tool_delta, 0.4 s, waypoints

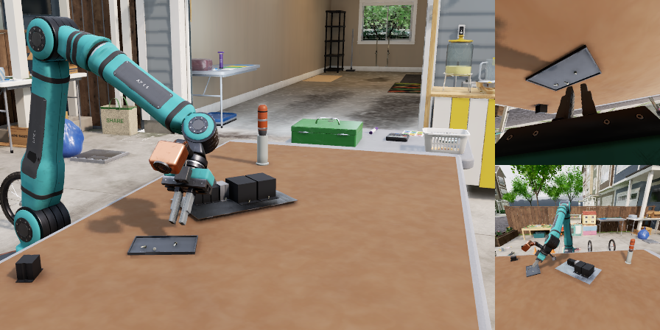R -160 415 1135, -20 77 -61, 95 0 -31, 14. Camera 475, 0 25 97, 100 0 0

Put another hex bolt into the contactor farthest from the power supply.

R513500539499470499500
